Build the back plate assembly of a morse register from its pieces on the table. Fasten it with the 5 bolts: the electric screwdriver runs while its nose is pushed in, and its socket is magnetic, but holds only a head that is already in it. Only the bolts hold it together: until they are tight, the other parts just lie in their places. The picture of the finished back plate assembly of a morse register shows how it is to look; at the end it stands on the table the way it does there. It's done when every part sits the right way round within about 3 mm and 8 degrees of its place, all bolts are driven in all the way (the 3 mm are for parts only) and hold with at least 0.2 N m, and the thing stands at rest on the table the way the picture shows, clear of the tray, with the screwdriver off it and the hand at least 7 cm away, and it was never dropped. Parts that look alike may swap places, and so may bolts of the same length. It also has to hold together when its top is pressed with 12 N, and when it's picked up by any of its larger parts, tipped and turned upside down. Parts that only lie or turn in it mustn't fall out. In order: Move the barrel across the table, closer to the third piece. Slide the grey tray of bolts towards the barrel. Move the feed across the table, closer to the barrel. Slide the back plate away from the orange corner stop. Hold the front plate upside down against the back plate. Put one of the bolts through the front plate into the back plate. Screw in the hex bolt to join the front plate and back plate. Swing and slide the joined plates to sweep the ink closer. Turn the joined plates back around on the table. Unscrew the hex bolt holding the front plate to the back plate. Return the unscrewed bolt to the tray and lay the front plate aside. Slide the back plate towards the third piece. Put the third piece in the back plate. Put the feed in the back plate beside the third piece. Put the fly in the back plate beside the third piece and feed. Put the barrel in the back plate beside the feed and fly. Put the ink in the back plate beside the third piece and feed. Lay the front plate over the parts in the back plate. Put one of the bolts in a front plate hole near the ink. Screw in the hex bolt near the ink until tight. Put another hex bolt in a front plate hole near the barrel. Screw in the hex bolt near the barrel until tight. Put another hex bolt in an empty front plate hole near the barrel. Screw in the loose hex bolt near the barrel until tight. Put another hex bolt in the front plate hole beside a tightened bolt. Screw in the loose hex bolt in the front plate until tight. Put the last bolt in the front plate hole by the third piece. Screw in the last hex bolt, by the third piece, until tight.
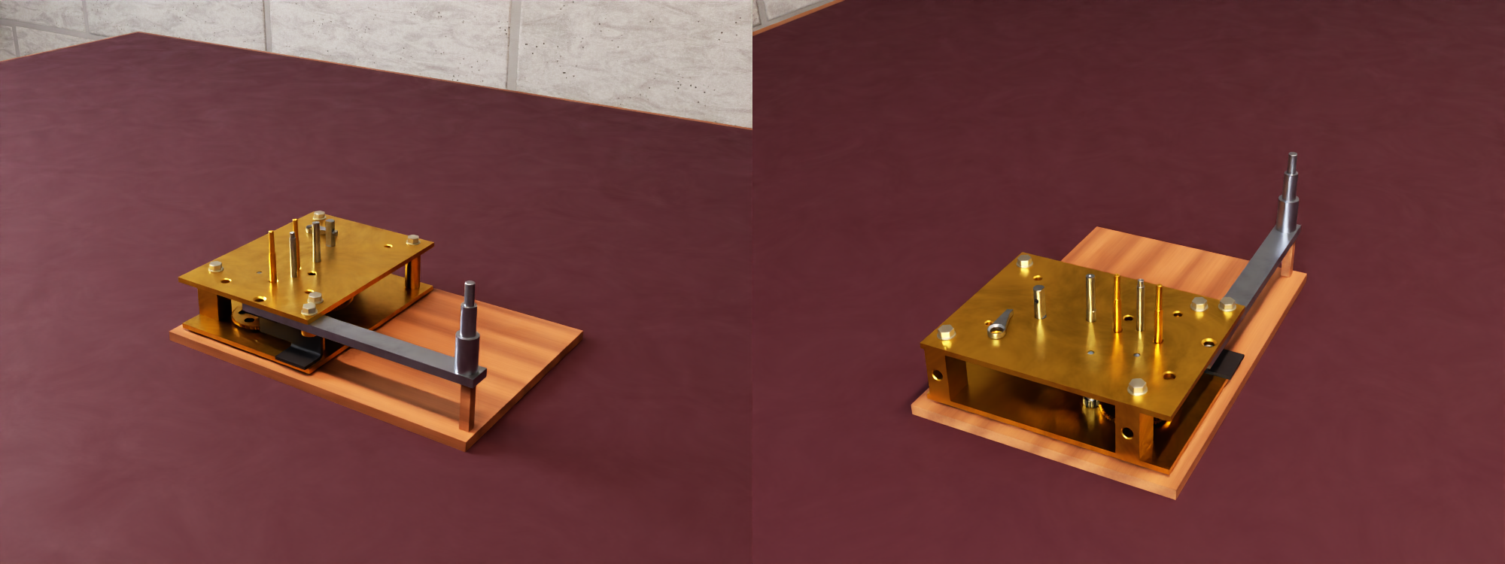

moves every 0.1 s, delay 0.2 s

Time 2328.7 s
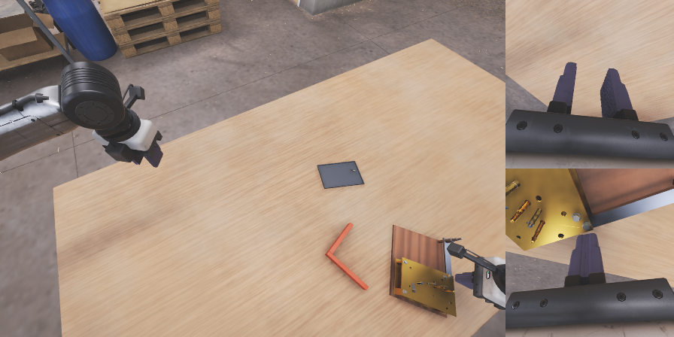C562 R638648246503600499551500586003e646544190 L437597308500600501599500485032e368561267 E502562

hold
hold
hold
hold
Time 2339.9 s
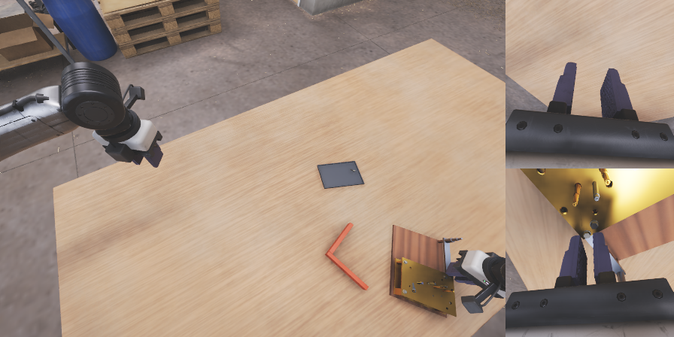C562 R636650251502600503427499568012e647546193 L437597308500600501599500485032e368561267 E502562

hold
R500501500500500499500
hold
hold
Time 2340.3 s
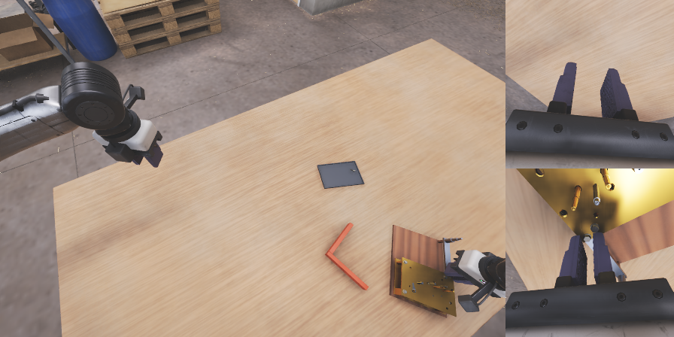C562 R636651251504600502427501568012e648547194 L437597308500600501599500485032e368561267 E502562

hold
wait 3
R501499500
hold
hold
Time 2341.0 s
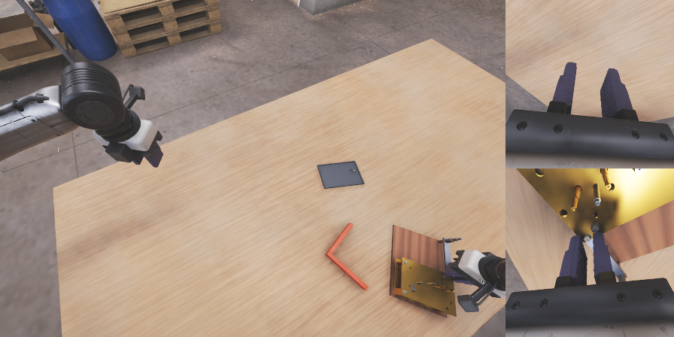C562 R636651251504600502427502568012e648547194 L437597308500600501599500485032e368561267 E502562

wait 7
R500500501
hold
hold
hold
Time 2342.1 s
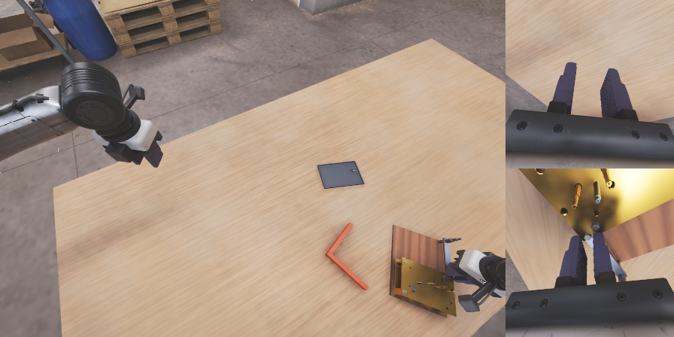C562 R636651251504600502427502568012e648547194 L437597308500600501599500485032e368561267 E502562

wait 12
R499500500500500500488
hold
R500500500
hold
hold
hold
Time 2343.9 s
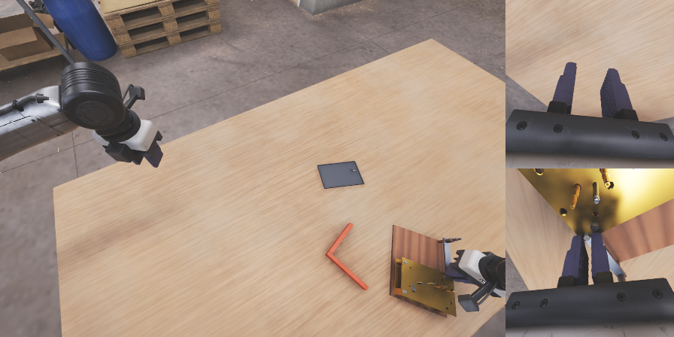C562 R636651251504600502427502568007e648547194 L437597308500600501599500485032e368561267 E502562

hold
hold
hold
hold
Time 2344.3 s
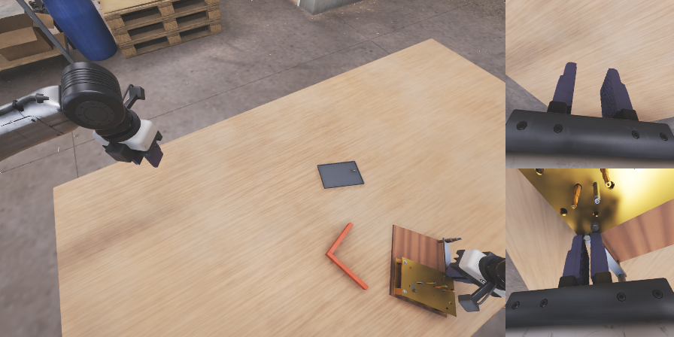C562 R636651251504600502427502568007e648547194 L437597308500600501599500485032e368561267 E502562

hold
hold
hold
hold
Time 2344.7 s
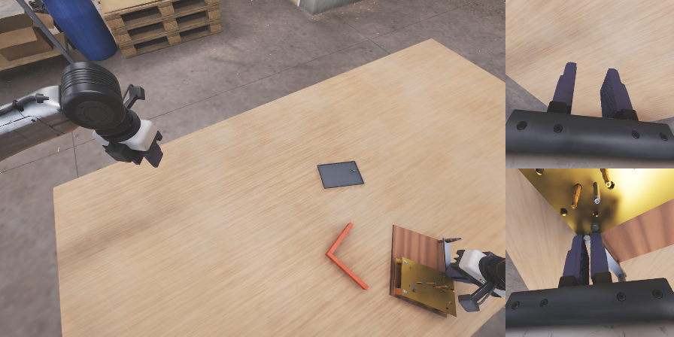C562 R636651251504600502427502568007e648547194 L437597308500600501599500485032e368561267 E502562

hold
hold
hold
hold
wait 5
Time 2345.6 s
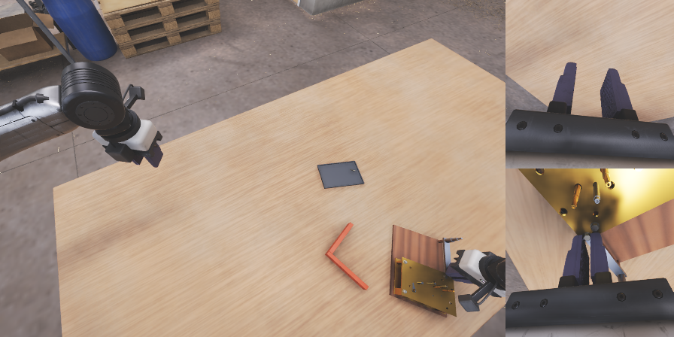C562 R636651251504600502427502568007e648547194 L437597308500600501599500485032e368561267 E502562

hold
hold
hold
hold
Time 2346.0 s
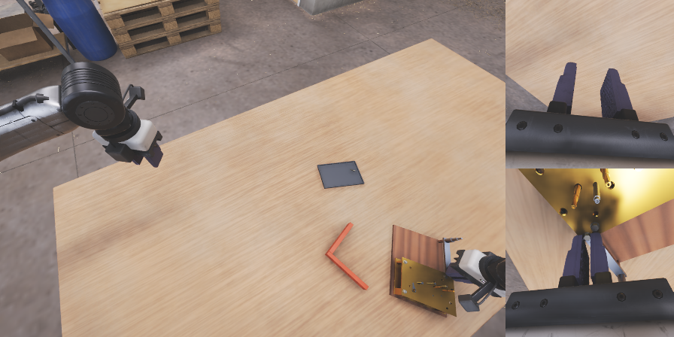C562 R636651251504600502427502568007e648547194 L437597308500600501599500485032e368561267 E502562

hold
hold
hold
hold
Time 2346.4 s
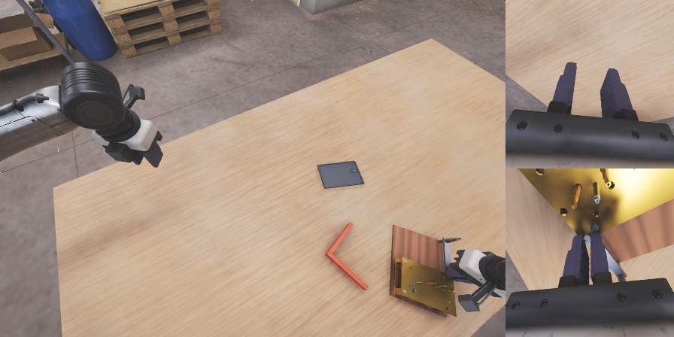C562 R636651251504600502427502568007e648547194 L437597308500600501599500485032e368561267 E502562

hold
hold
hold
hold
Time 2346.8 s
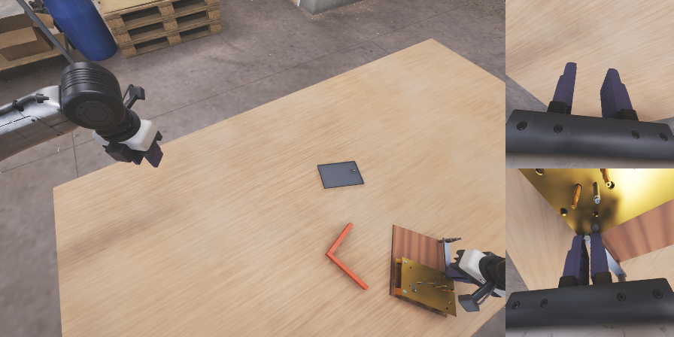C562 R636651251504600502427502568007e648547194 L437597308500600501599500485032e368561267 E502562

hold
hold
hold
hold
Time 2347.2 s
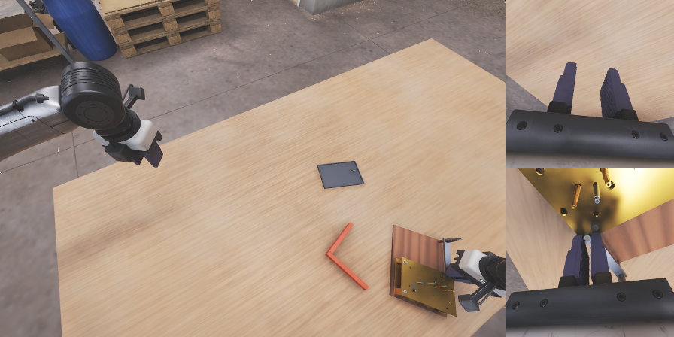C562 R636651251504600502427502568007e648547194 L437597308500600501599500485032e368561267 E502562

hold
hold
hold
hold
